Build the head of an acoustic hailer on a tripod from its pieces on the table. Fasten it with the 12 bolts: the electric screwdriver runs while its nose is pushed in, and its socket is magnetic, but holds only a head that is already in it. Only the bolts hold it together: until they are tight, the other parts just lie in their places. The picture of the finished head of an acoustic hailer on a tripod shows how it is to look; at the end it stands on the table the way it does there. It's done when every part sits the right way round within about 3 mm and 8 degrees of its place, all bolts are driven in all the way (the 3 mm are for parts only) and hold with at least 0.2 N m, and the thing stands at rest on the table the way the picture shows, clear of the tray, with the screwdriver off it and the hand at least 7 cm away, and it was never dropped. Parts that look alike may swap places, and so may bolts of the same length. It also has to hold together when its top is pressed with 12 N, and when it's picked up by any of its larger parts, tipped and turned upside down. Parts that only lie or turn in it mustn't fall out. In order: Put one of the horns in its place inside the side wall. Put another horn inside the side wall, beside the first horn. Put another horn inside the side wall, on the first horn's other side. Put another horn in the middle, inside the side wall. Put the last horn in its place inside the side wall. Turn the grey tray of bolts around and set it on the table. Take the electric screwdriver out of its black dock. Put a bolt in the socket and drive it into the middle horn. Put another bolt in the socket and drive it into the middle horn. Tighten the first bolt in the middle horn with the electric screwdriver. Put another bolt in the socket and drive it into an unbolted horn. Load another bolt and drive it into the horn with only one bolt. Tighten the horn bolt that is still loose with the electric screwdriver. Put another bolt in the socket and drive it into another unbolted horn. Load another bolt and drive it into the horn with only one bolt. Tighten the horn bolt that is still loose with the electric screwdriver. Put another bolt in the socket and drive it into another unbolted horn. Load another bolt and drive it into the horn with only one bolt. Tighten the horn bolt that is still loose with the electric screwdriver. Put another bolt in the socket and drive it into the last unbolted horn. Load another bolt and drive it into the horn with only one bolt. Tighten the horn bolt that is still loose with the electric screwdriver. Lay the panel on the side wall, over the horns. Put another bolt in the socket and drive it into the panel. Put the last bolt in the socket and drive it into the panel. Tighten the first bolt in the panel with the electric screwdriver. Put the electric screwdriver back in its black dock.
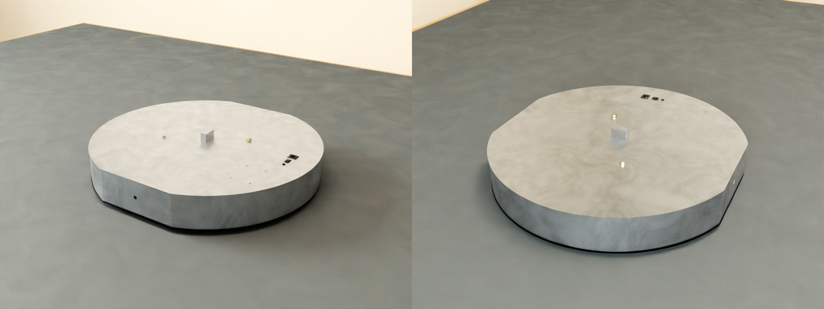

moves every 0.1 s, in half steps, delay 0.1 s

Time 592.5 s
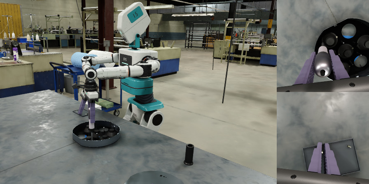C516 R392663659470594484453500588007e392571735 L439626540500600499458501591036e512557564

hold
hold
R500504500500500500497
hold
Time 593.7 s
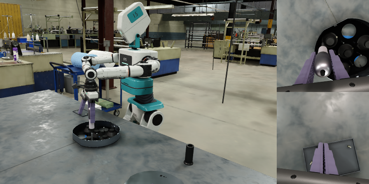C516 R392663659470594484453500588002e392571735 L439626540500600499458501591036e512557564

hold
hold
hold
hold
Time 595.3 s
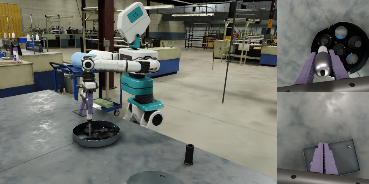C516 R392663659470594484453500588002e392571735 L433613547500600499458501591036e507552566

L475514529
L485514518
L493508509
hold
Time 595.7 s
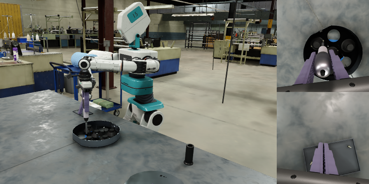C516 R392663659470594484453500588002e392571735 L429616553500600499458500591036e504553567

hold
hold
hold
hold
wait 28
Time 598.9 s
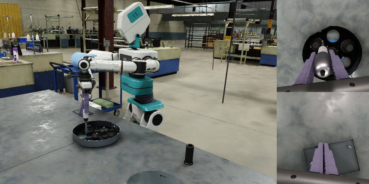C516 R392663659470594484453500588002e392571735 L428616553499600499458500591036e504553567

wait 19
L500500500
L499512498
L497528495
L496532498
L497524499
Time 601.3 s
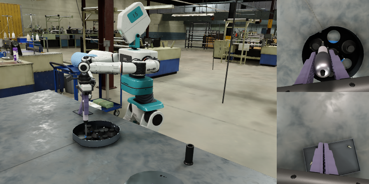C516 R392663659470594484453500588002e392571735 L428622552500600500458500591036e503555567

L500516500
L500508500
L500504500
L500504500
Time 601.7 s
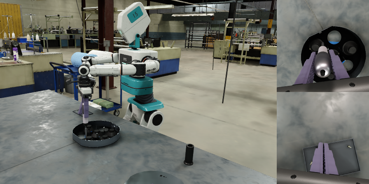C516 R392663659470594484453500588002e392571735 L428624552499600499458500591036e503556567

L499502498
L498500497
L500500500
L505500504
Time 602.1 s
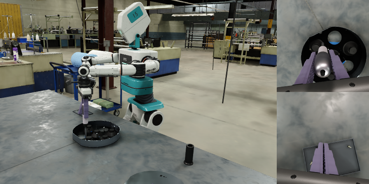C516 R392663659470594484453500588002e392571735 L428625552499600499458500591036e503556567

L502500503
L497500502
L497500499
L500500496
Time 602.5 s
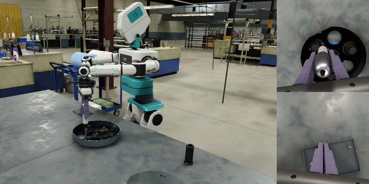C516 R392663659470594484453500588002e392571735 L428625552500600499458501591036e503556567

L503500498
L505500504
L504500507
L504498507
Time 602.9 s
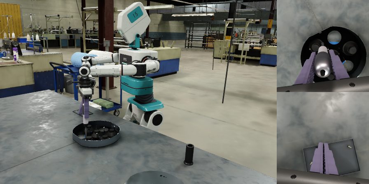C516 R392663659470594484453500588002e392571735 L428625553498600498458501591036e504556566

hold
hold
hold
hold
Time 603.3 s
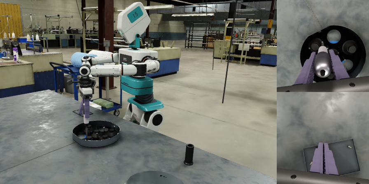C516 R392663659470594484453500588002e392571735 L429625553499600499458500591036e504556566

hold
hold
hold
hold
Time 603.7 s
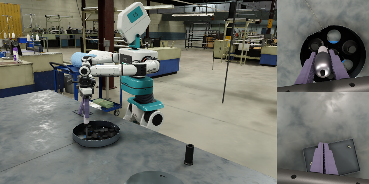C516 R392663659470594484453500588002e392571735 L429625553499600499458500591036e504556566

hold
L495500496
L493500492
L493502492
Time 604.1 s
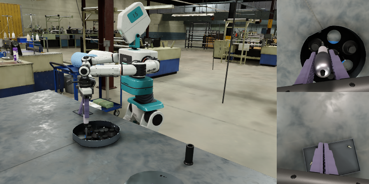C516 R392663659470594484453500588002e392571735 L428625552500600500458500591036e503556567

L494502494
L495500496
L493496497
hold
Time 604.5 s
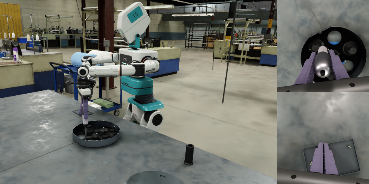C516 R392663659470594484453500588002e392571735 L427625552501600500458500591036e501557567

hold
hold
hold
hold
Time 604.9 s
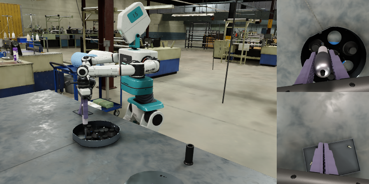C516 R392663659470594484453500588002e392571735 L427625552501600500458500591036e501557567

hold
hold
hold
L500496500
L504496502
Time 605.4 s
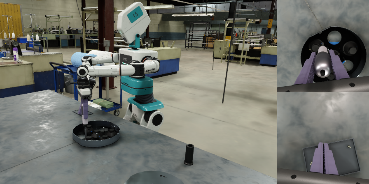C516 R392663659470594484453500588002e392571735 L427625552500600500458500591036e502557567

L504498502
L503500501
L501502502
L501504502
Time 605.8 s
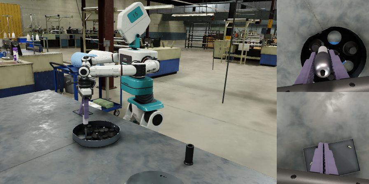C516 R392663659470594484453500588002e392571735 L428625552499600499458500591036e503557566

L501506502
L500508500
L500510500
L500510500e498496501
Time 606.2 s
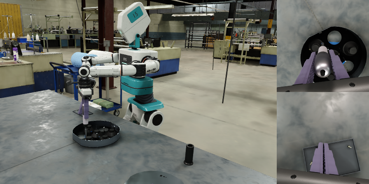C516 R392663659470594484453500588002e392571735 L428626552499600499458500591036e503557566

Re501496497 L500510500
L500510500
hold
hold
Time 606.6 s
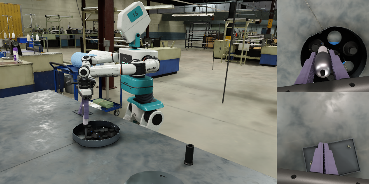C516 R392663659469594484453500588002e392571735 L428626552499600499458500591036e503555567

hold
hold
hold
hold
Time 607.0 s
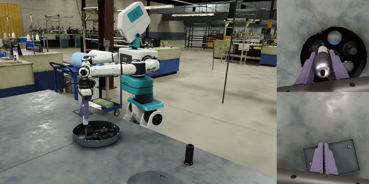C516 R392663659470594484453500588002e392571735 L428626552499600499458500591036e503555567

hold
hold
hold
hold
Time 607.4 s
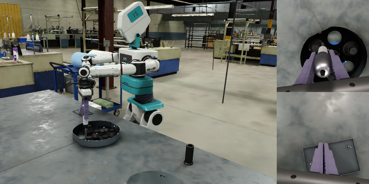C516 R392663659470594484453500588002e392571735 L428626552499600499458500591036e503555567

hold
hold
hold
hold
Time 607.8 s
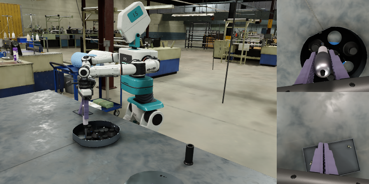C516 R392663659470594484453500588002e392571735 L428626552499600499458500591036e503555567

hold
hold
hold
hold
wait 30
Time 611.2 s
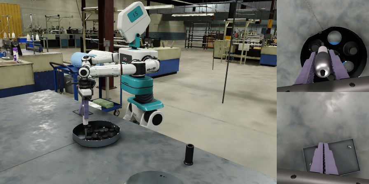C516 R392663659470594484453500588002e392571735 L428626552499600499458500591036e503555567

hold
hold
hold
hold
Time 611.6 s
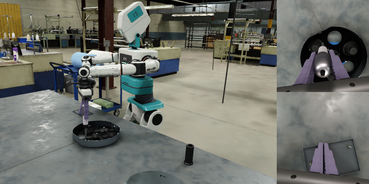C516 R392663659470594484453500588002e392571735 L428626552499600499458500591036e503555567

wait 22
R500502500 L500506500
R500498500 L500502500
R502488499501502497500 L500492500
R505476497502508496500 L500474500
R510470494506518490500 L500452504
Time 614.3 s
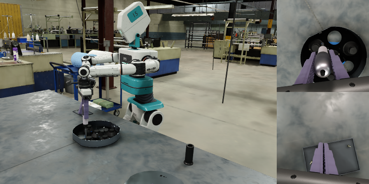C516 R393661659471595486456500590002e392569734 L428624552499600500458500591036e503554567

R523470488507532480500 L500438516
R534472482509546472500 L501442532
R544478476508560463500 L503452552
R551482472504568456500 L504460570
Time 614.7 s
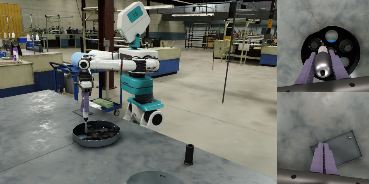C516 R399655656485599496482501598002e393569726 L428613557499600499458500591036e505549567

R555482467496570454500 L503468584
R555484460490568452500 L506474592
R559484454484562449500 L506478596
R565486445475554445500 L504478597
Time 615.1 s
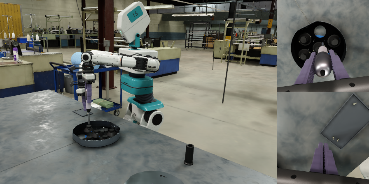C516 R411651647519598492534501594002e394575727 L429607576499600499458501591036e505547567

R573486438467544441500 L503478596
R573488435460532440500 L505480595
R565490441458524446500 L503482596
R552492450463516457500 L504480597
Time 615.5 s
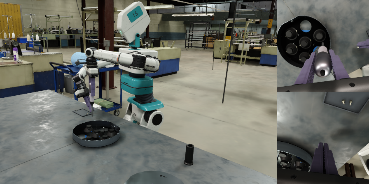C516 R427648633551576459562501579002e398591736 L430603597499600499458500591036e501544569

R534494463473510470500 L505478595
R522496478483506482500 L506480589
R510500489490504492500 L505482579
L504484565
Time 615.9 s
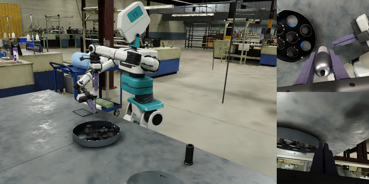C516 R434646626561555443568502574002e402600738 L432599617499600500458500591036e493540574

L503488545
L502494527500500500500
hold
L499498503
